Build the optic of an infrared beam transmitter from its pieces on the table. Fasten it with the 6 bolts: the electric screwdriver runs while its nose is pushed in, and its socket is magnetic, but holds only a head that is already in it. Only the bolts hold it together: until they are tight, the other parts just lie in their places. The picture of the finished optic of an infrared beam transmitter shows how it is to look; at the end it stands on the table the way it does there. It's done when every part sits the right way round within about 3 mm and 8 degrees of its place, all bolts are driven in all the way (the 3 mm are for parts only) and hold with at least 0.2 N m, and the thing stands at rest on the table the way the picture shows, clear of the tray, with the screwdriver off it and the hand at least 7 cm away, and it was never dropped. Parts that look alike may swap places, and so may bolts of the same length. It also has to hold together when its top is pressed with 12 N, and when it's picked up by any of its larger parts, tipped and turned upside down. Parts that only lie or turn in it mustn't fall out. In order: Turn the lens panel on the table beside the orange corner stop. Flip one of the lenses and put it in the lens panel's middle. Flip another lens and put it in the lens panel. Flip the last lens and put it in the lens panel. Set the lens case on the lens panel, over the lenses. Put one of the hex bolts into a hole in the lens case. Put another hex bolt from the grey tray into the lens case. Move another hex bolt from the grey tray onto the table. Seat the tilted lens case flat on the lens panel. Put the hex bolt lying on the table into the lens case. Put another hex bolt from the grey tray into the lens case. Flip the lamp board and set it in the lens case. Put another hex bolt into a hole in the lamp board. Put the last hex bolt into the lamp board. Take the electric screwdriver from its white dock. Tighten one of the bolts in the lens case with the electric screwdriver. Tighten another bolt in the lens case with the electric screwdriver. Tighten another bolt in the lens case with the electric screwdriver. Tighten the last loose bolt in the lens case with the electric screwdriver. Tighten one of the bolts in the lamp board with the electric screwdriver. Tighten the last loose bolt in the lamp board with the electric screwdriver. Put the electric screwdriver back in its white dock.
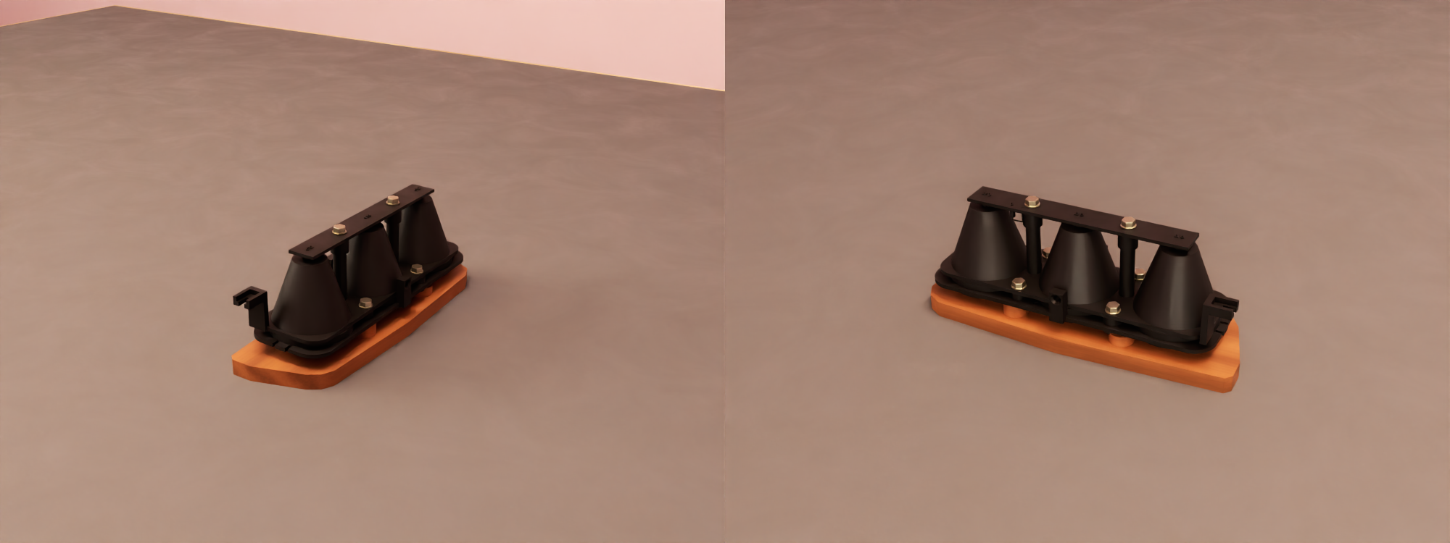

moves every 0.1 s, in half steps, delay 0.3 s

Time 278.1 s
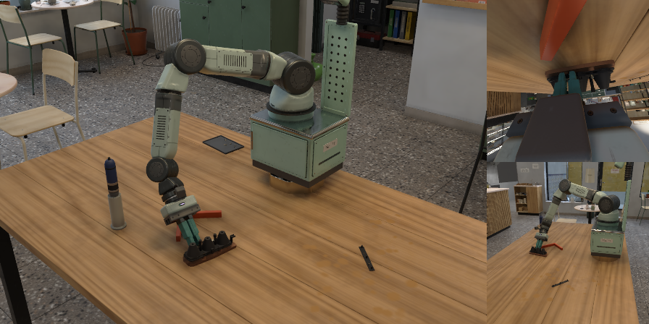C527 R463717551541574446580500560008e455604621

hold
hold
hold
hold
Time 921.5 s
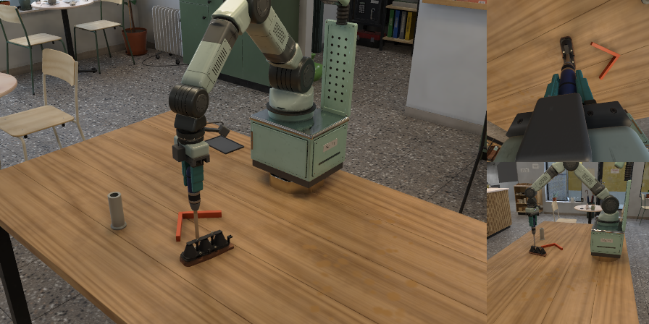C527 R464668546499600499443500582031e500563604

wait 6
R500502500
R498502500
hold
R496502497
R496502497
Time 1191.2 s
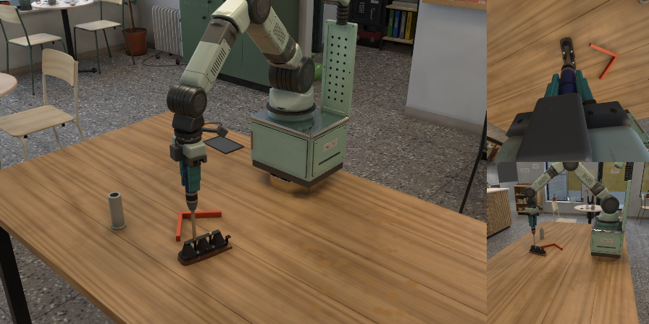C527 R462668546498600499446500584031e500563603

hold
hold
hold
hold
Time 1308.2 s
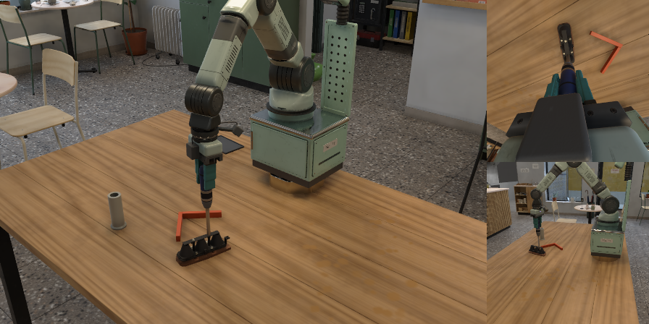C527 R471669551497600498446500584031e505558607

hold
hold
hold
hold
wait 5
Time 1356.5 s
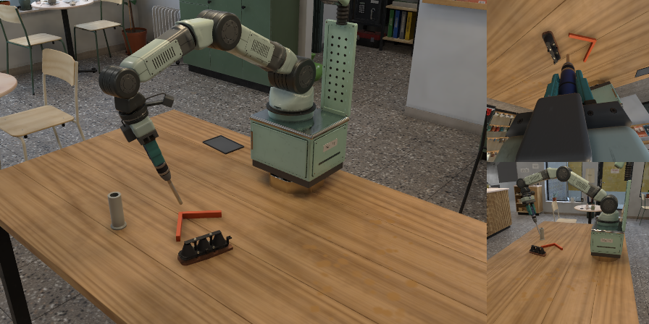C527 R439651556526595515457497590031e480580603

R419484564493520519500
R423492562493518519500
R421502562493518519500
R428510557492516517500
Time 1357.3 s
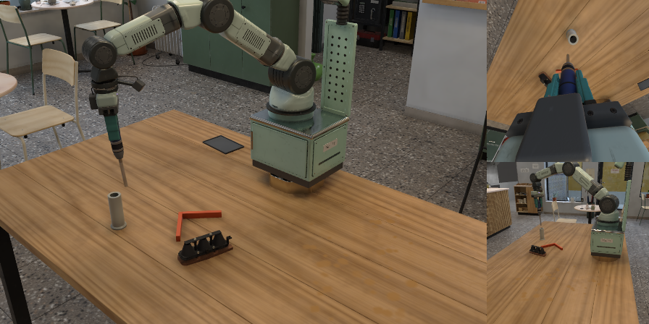C527 R407646580502600502483499598031e475571618

R491544507
R497550504
R500554500
R500558498
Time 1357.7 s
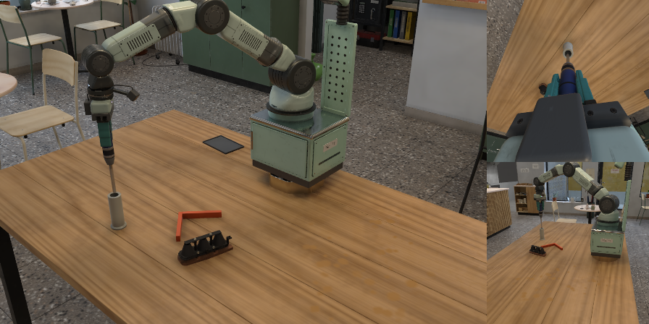C527 R401655586497600499488500599031e472572621

R502564498
R502566498
R502558500
R502550500
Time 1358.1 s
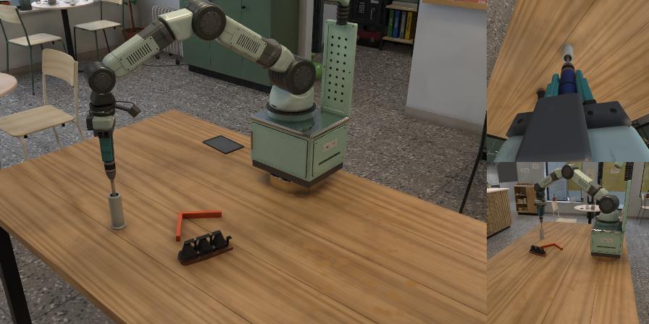C527 R400667586497600499488500599031e470576620

R500532500
R500524500
R498512500
R500510500
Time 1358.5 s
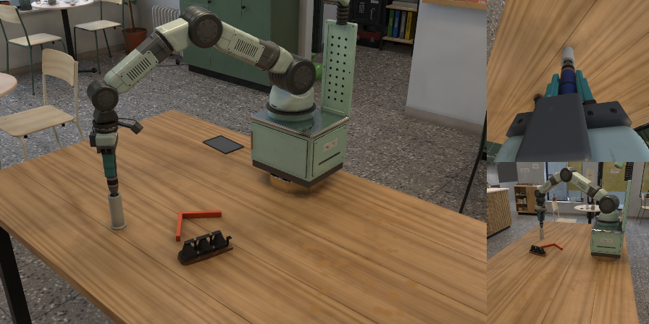C527 R401678585497600499488500599031e467581618

hold
R500500500
hold
hold
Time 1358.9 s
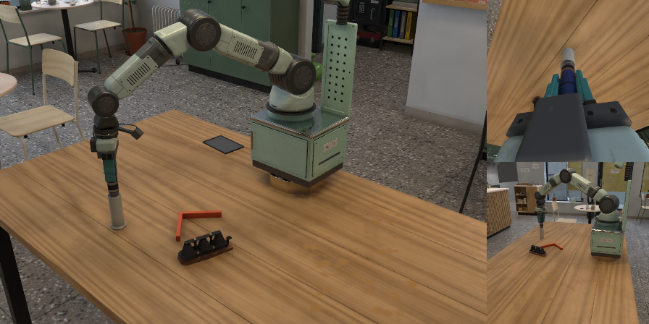C527 R401681585497600499488500599031e466583618

hold
hold
hold
R500500500500500500519
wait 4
R500496500
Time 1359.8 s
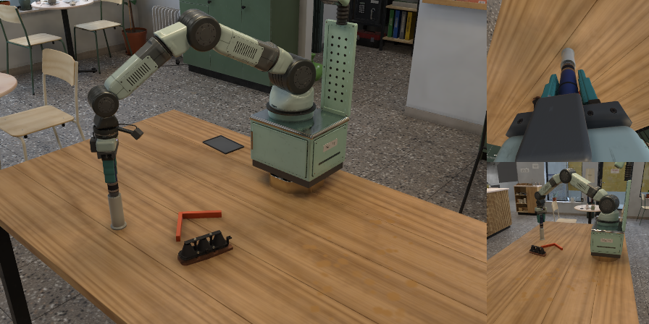C527 R401681585497600499488500599039e466583618

R500488500
R500474500
R500462500
R500450500
R498438500
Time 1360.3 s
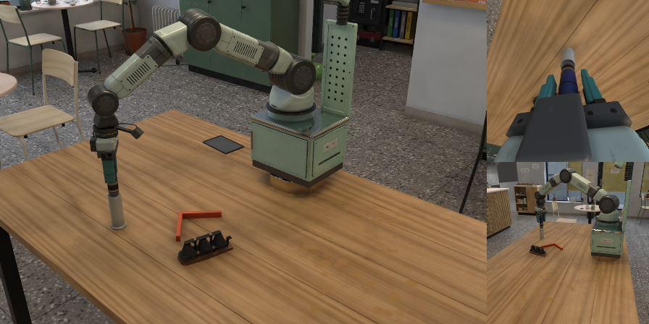C527 R401680585497600499488500599050e467583618

R498438500
R498444500
R500458500
R500470500
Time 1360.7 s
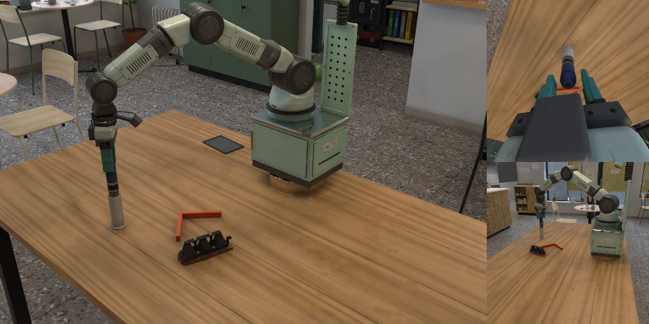C527 R401670585497600499488500599050e469578619

R502484500
hold
hold
hold
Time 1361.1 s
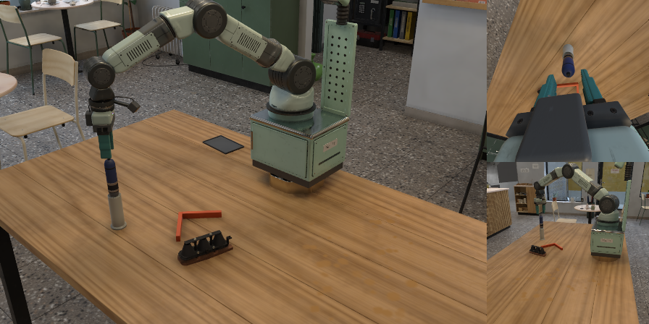C527 R400661585497600499488500599050e471575620

hold
hold
hold
hold
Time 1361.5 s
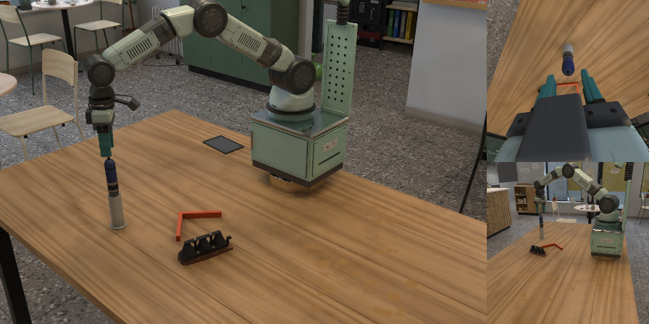C527 R401660585497600499488500599050e471574620

hold
hold
hold
hold
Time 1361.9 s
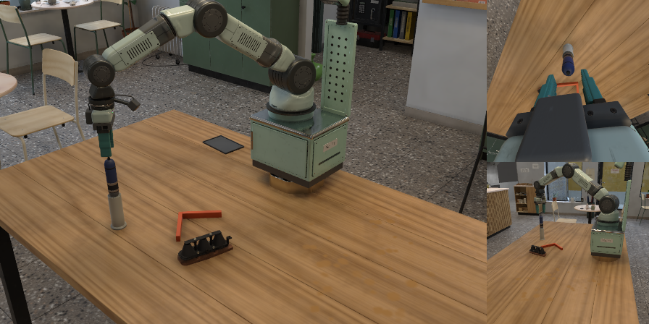C527 R401660585497600499488500599050e471574620

hold
hold
hold
hold
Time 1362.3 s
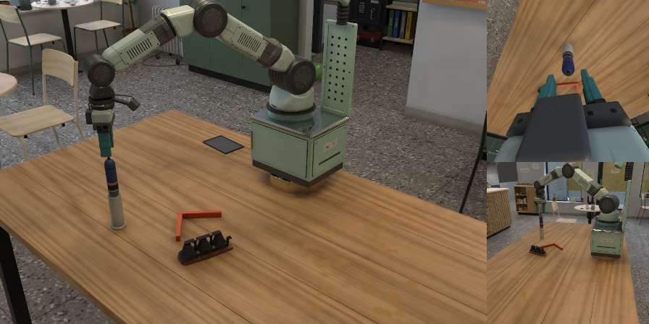C527 R401660585497600499488500599050e471574620

done
